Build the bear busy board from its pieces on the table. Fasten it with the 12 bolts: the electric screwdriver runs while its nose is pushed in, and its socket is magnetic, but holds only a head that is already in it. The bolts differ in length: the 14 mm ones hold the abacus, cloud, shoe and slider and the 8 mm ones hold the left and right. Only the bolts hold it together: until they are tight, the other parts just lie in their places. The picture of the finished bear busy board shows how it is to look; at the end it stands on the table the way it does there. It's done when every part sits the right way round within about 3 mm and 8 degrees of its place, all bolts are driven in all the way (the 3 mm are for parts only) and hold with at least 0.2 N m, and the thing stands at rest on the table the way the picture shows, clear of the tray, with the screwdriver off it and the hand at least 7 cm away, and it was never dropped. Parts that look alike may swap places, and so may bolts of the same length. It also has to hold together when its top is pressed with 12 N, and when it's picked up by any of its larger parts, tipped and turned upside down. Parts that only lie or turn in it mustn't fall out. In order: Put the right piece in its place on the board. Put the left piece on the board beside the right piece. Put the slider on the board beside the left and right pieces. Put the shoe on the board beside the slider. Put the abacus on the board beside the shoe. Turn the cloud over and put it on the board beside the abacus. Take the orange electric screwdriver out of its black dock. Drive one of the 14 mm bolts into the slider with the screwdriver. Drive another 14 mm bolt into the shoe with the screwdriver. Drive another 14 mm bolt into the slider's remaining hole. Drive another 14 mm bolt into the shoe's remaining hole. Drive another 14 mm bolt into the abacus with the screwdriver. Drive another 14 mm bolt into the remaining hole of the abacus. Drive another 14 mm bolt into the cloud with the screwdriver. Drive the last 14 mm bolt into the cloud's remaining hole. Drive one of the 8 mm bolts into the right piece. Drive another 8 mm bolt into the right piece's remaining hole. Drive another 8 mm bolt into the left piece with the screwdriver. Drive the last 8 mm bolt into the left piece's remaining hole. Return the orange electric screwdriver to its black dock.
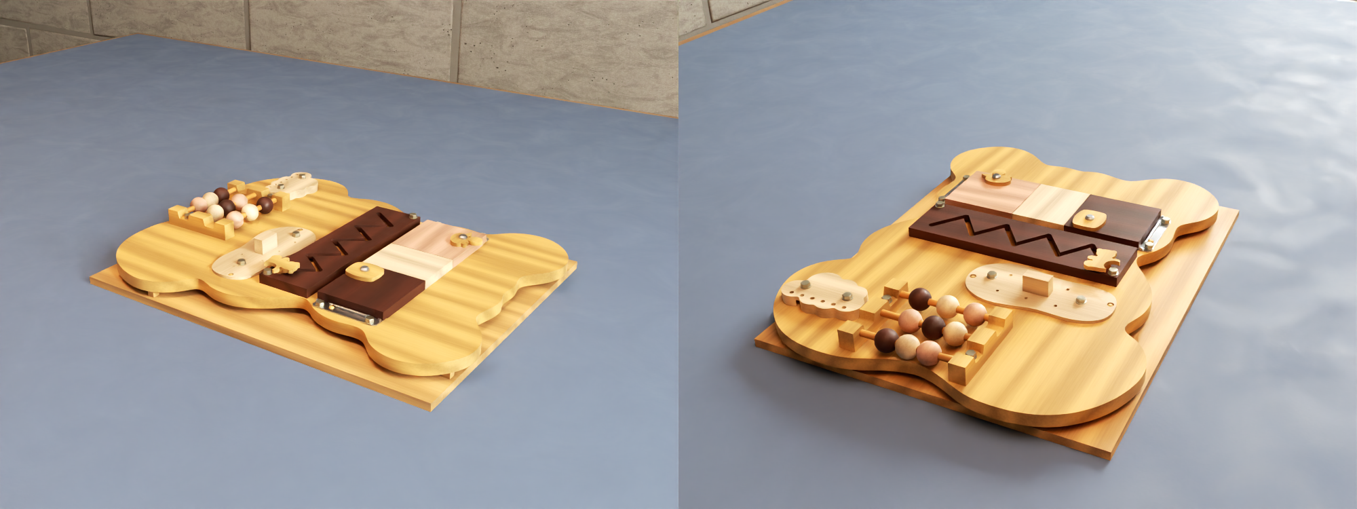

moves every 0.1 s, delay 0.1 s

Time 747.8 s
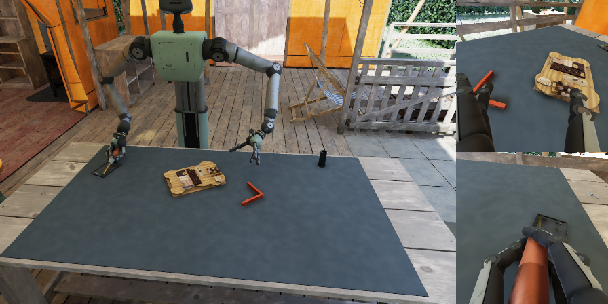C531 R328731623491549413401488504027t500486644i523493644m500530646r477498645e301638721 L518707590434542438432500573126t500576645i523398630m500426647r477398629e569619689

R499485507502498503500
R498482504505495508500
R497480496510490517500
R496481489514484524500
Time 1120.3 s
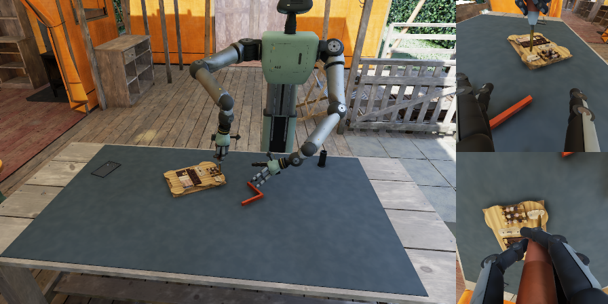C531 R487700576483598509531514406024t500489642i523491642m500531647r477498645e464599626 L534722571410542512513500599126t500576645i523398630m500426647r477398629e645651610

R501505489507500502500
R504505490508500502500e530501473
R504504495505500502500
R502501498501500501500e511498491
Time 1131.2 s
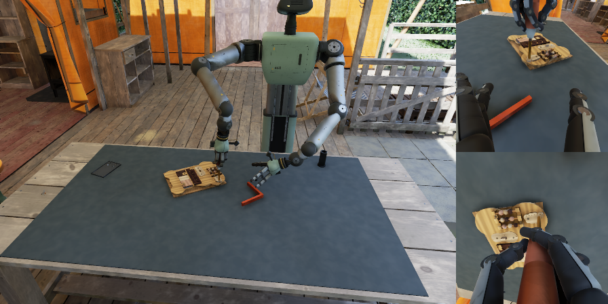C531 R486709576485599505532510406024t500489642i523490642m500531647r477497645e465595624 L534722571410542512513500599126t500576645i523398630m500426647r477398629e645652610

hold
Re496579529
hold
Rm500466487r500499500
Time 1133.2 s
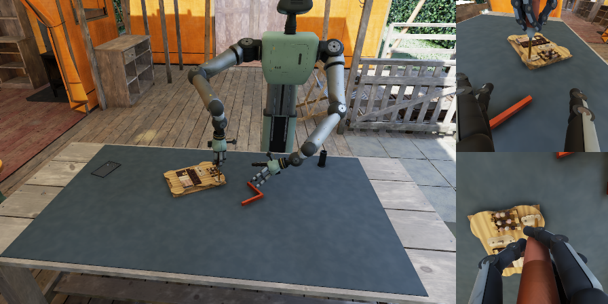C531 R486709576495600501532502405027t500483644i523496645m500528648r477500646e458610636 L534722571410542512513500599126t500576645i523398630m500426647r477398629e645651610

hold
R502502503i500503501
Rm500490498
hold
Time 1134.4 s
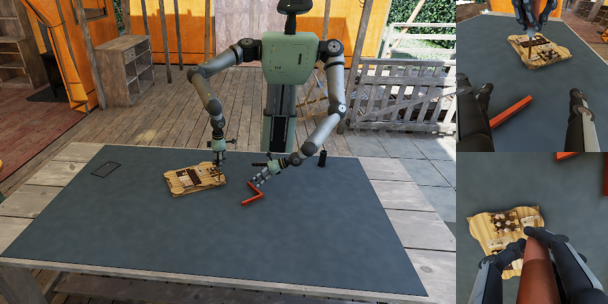C531 R485709576498600500532501405027t500483644i523496645m500527648r477500646e458610637 L534722571410542512513500599126t500576645i523398630m500426647r477398629e645651610

hold
Rr500504501
hold
hold
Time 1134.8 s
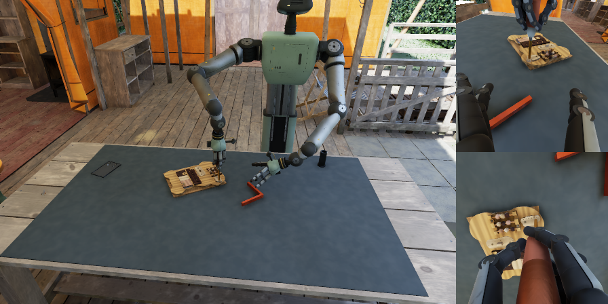C531 R485709576498600500532501405027t500483644i523496645m500528648r477500645e458610637 L534722571410542512513500599126t500576645i523398630m500426647r477398629e645651610

hold
Ri500501501
hold
Rm500491499
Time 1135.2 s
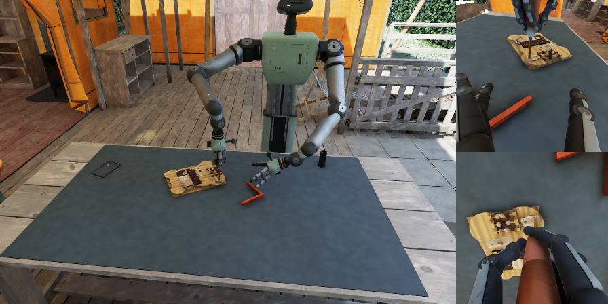C531 R485709576498600500532501405027t500483644i523496645m500528648r477500645e458610637 L534722571410542512513500599126t500576645i523398630m500426647r477398629e645651610

hold
Ri500501500
hold
hold
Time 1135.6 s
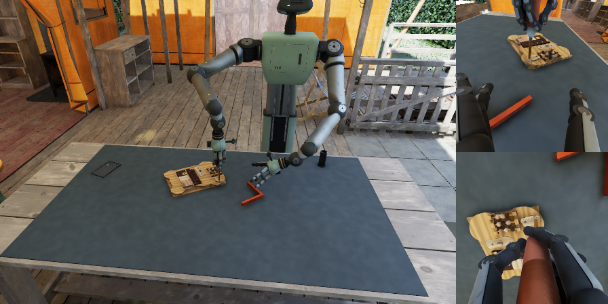C531 R486709576498600500532501405027t500483644i523496645m500528648r477500645e458610637 L534722571410542512513500599126t500576645i523398630m500426647r477398629e645651610

hold
hold
Ri500501500
hold
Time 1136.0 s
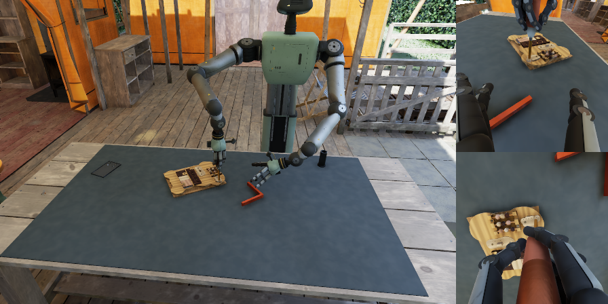C531 R486709576498600500532501405027t500483644i523495644m500528648r477500645e458610637 L534722571410542512513500599126t500576645i523398630m500426647r477398629e645651610

hold
hold
hold
hold
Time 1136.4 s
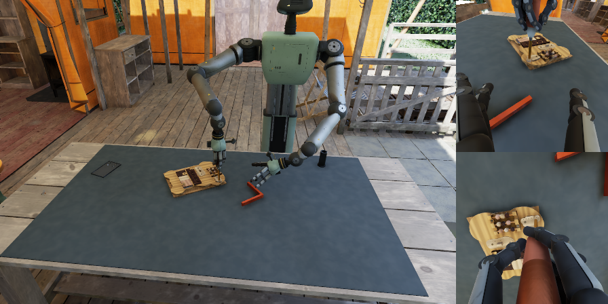C531 R486709576498600500532501405027t500483644i523495644m500528648r477500645e458610637 L534722571410542512513500599126t500576645i523398630m500426647r477398629e645651610

hold
hold
hold
hold
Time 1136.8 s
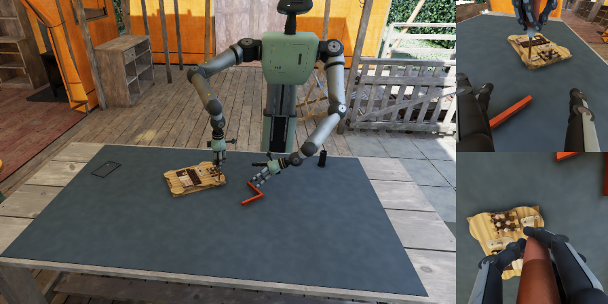C531 R486709576498600500532501405027t500483644i523495644m500528648r477500645e458610637 L534722571410542512513500599126t500576645i523398630m500426647r477398629e645651610

Rr500503501
hold
hold
hold
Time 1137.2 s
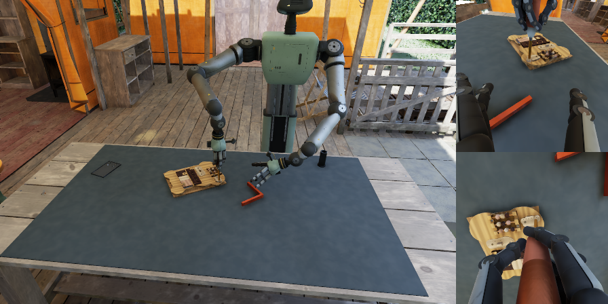C531 R486709576498600500532501405027t500483644i523495644m500528648r477500645e458610637 L534722571410542512513500599126t500576645i523398630m500426647r477398629e645651610

hold
hold
hold
hold
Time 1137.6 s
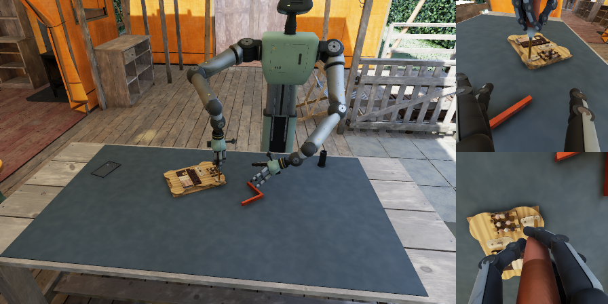C531 R486709576498600500532501405027t500483644i523495644m500528648r477500645e458610637 L534722571410542512513500599126t500576645i523398630m500426647r477398629e645651610

R502501503t500509497i500497499m500488498r500501501
R502499503t500519491i500492495m500483495r500496498
R500498503500499497500t500528485i500487492m500477493r500490495
R495500504500499492500t500528484m500476492r500490495
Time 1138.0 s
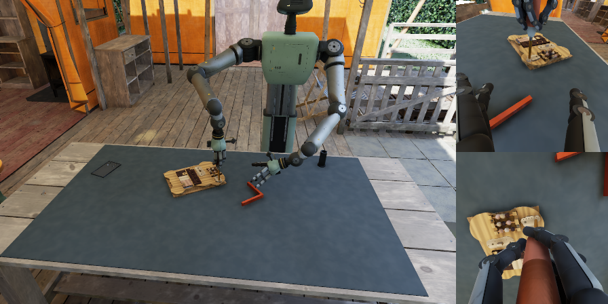C531 R486708576498600500532501405026t500484644i523494643m500527648r477499645e457609638 L534722571410542512513500599126t500576645i523398630m500426647r477398629e645651610

R490502504500500488500i500490495
R486503504499500485500i500494497m500475492r500493496
R483505505498500482500r500493497
R483505504498500482500t500527484m500474492r500494497
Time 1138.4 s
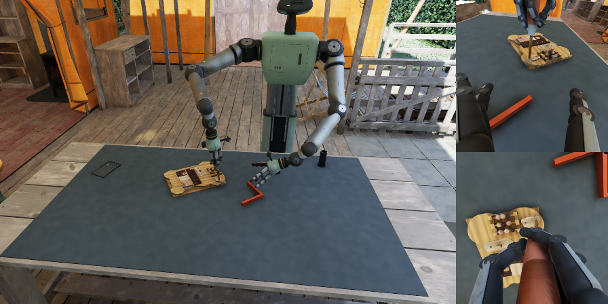C531 R480709577516599499532494405025t500485643i523490641m500527648r477497644e453609646 L534722571410542512513500599126t500576645i523398630m500426647r477398629e645651610

R485505504499500483500
R488505503499500485500
R492503503499500490500i500495497
R497499502500499495500
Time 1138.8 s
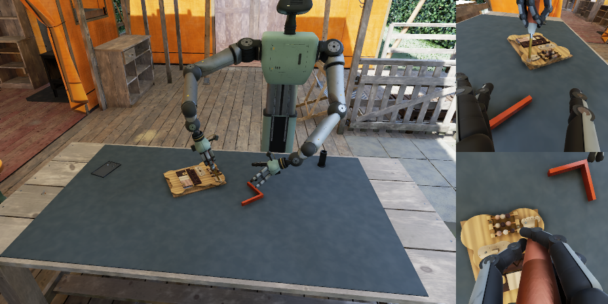C531 R474711578538592496529484406025t500485643i523490641m500528648r477497644e452611648 L534722571410542512513500599126t500576645i523398630m500426647r477398629e645651610

R501492502
R501482501r500495498
R500476501i500496498
R500475500
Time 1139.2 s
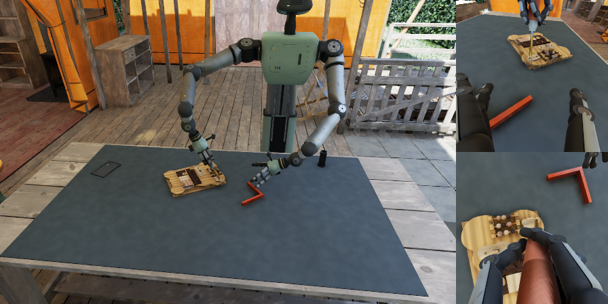C531 R473707578541591496529483406025t500485643i523490641m500528648r477497644e451608649 L534722571410542512513500599126t500576645i523398630m500426647r477398629e646651610

R501480500
hold
R501497501
R501498501
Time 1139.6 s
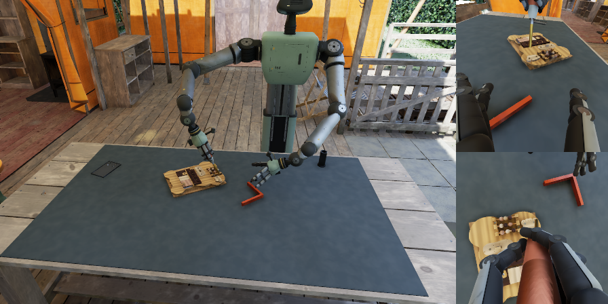C531 R473701578541591497529484406025t500485643i523490642m500528648r477498644e450607649 L534722571410542512513500599126t500576645i523398630m500426647r477398629e645651610

Rm500474491
Ri500496498
hold
Rt500528483
hold
Rm500473491r500495498
Ri500497498
hold
hold
hold
Ri500497499
hold
hold
hold
hold
Rr500496498
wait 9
Ri500497499
hold
hold
Ri500497498r500497499
hold
hold
hold
hold
Ri500498499
hold
hold
hold
Rm500472490
hold
hold
Rt500528482
hold
hold
hold
hold
hold
hold
hold
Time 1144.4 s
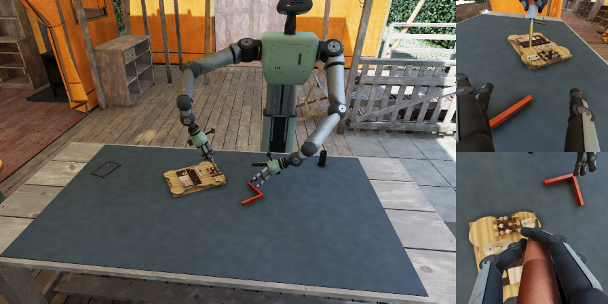C531 R473701578541591497529484406025t500486643i523492643m500528648r477498645e450607649 L534722571410542512513500599126t500576645i523398630m500426647r477398629e645651610

Ri500498500
hold
Ri500498499
Rr500497499
Ri500497498
Ri500498499
B500499500
B500496500
B500490500
B500484501
B500478501
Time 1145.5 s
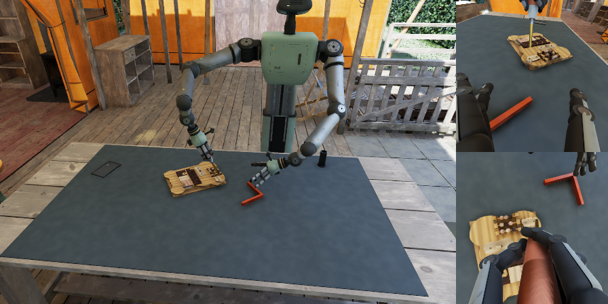C531 R471700578540591497529484406025t500486643i523492643m500528648r477498645e446607650 L531722571410541512513500599126t500576645i523398630m500426647r477398629e641651610

B500472501
B500467501
B501463501
B501458501
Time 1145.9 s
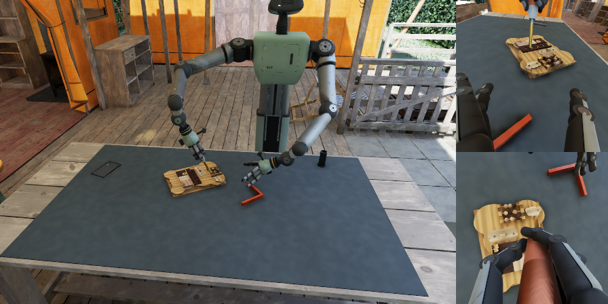C531 R458701579541591497530484406025t500486643i523492643m500528648r477498645e433607651 L518722573410542511512500599126t500576645i523398630m500426647r477398629e628651612

B500453501
B500450501
B500447501
B500443501
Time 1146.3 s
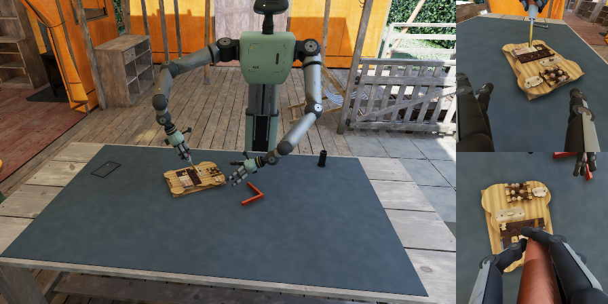C531 R437701581541591497530484406025t500486643i523492643m500528648r477498645e411607653 L498722575410542511512500599126t500576645i523398630m500426647r477398629e606651615

Rr500497499 B501440502
B501438502
B500437502
B500436502
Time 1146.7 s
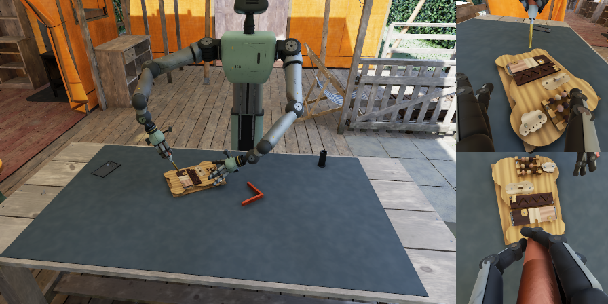C531 R411701583541591497530484406025t500486643i523492643m500528648r477499645e384607655 L472722577410542511512500599126t500576645i523398630m500426647r477398629e579651618

B501436502
B501436501
B500436501
B500438502
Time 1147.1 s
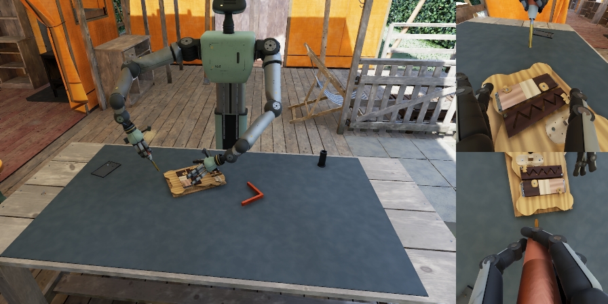C531 R383701586541591497531484406025t500486643i523492643m500528648r477499645e356607657 L444722580410542510511500599126t500576645i523398630m500426647r477398629e552651621

B501439502
B501441502
B500443501
B500447501
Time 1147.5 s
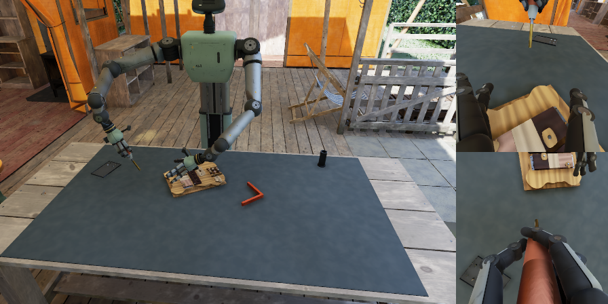C531 R358701588541591498531484406025t500486643i523492643m500528648r477499645e330607659 L418722582410542510510500599126t500576645i523398630m500426647r477398629e526651624

B501452501
B501455501
B500459501
Ri500499500 B500464501
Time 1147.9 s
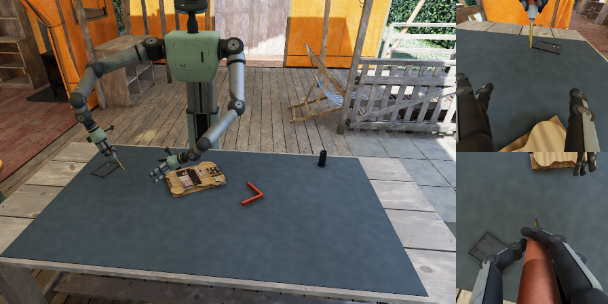C531 R337701589541591498532484407025t500486643i523492643m500528648r477499645e310607660 L397722584410542509510500599126t500576645i523398630m500426647r477398629e506651626

B500469501
B500474501
Ri500498499 B500480501
B500486501
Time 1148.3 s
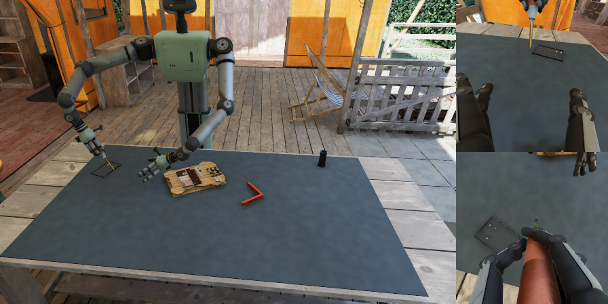C531 R324701590541591498532484407025t500486643i523492643m500528648r477499645e298607661 L385722585410542509510500600126t500576645i523398630m500426647r477398629e495651627

B500492500
Rr500498499
hold
hold
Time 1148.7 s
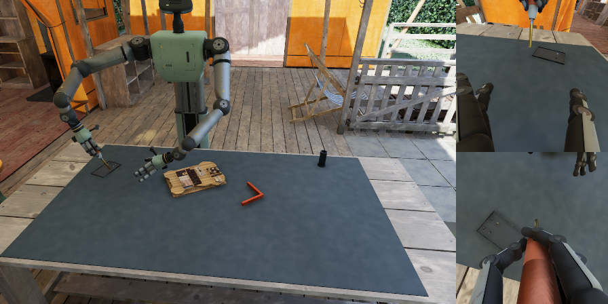C531 R321701590541591498532484407025t500486643i523492643m500528648r477499645e296607661 L382722585410542509510500600126t500576645i523398630m500426647r477398629e493651627

hold
Rm500471489
hold
hold
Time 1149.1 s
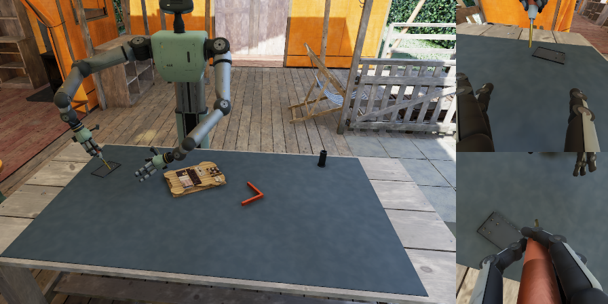C531 R321701590541591498532484407025t500486643i523492643m500528648r477499645e296607661 L382722585410542509510500600126t500576645i523398630m500426647r477398629e492651627

hold
hold
hold
hold
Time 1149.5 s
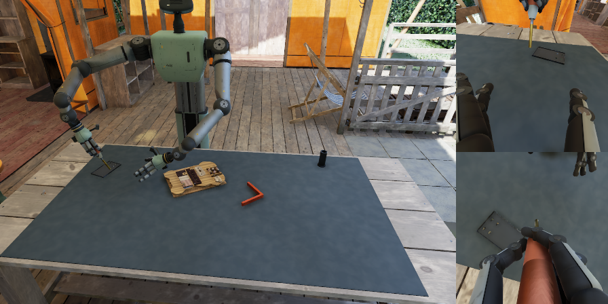C531 R321701590541591498532484407025t500486643i523492643m500528648r477499645e296607661 L382722585410542509510500600126t500576645i523398630m500426647r477398629e492651627

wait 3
R501498502
R501497505501502502500
R500497511503506504500
R498497520505511507500
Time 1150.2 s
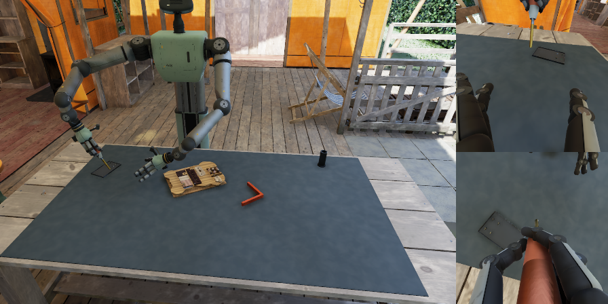C531 R321700592538592498528487405025t500486643i523492643m500528648r477499645e295606663 L382722585410542509510500600126t500576645i523398630m500426647r477398629e492651627

R497497529506516510500
R496497536507521513500
R495498541508524514500
R494500543508525515500
